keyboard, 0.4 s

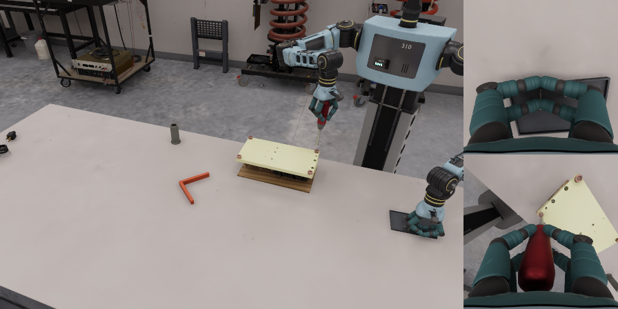R 348 663 1161, 3 100 -1, -91 2 -42, 8, tips 19 -13 130, 19 11 129, -19 9 127, -19 -11 128. L 654 929 802, -7 98 -17, -92 0 39, 0, tips 19 6 109, 19 -6 109, -19 -5 108, -19 5 108. Base. Camera 929, 0 59 81, 100 0 0

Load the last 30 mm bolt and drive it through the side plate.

R> x8 L> q1 z3 thumb 0 7 2 index 0 -10 4 middle 0 -9 3 ring 0 9 3
